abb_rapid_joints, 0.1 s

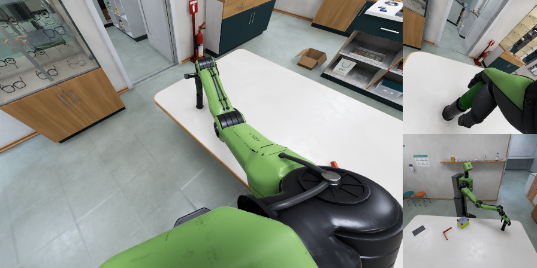R joints 51 9 54 -68 7, 737 -267 901, 1 -3 -100, 98 -22 1, 70, tips 15 4 125, 23 89 125, 7 89 125, -10 40 66. Torso joints 691. Base. Head -22 56. Camera 116 -27 1435, 52 -21 -83, -38 -93 0
MoveAbsJ [51.4,9.1,53.7,-68.1,6.8], vmax, fine, tool0;
g_MoveTo 69.7;
Set_thumb [14.9,4.3,124.5];
Set_index [23.5,88.8,125.3];
Set_middle [6.6,89.1,125.4];
Set_ring [-9.8,40.2,66.4];
Set_torso [691.5];
Set_base [0.0,0.0,0.0];
Set_head [-22.1,56.0];

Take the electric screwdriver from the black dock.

MoveAbsJ [51.4,9.1,53.5,-67.9,6.9], vmax, fine, tool0;
g_MoveTo 69.5;
Set_thumb [15.1,4.0,124.5];
Set_index [23.5,89.0,125.3];
Set_middle [6.6,88.9,125.4];
Set_ring [-9.8,40.4,66.7];
Set_base [0.1,0.0,0.0];
Set_head [-22.0,55.8];
